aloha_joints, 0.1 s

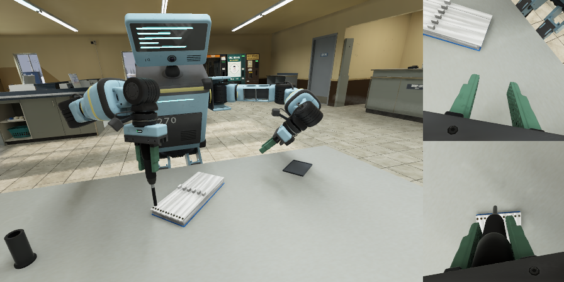R joints 118 21 -76 75 -101 103 88, 610 -133 223, 9 -6 -99, -58 -81 -1, 34. L joints 120 58 -99 82 -44 95 -107, 468 308 168, -44 -57 -69, -78 63 -2, 40. Torso joints 384. Base. Camera 1173 -84 474, -92 23 -32, 25 97 -4
[2.090, 1.018, -1.725, 1.427, -0.768, 1.655, -1.870, 0.36, 2.067, 0.367, -1.324, 1.315, -1.754, 1.795, 1.540, 0.31, 0.384, 0.000, 0.000, 0.000]

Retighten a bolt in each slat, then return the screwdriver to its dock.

[2.091, 1.019, -1.724, 1.429, -0.769, 1.655, -1.869, 0.36, 2.073, 0.481, -1.308, 1.365, -1.739, 1.813, 1.476, 0.00, 0.383, 0.000, 0.000, 0.000]
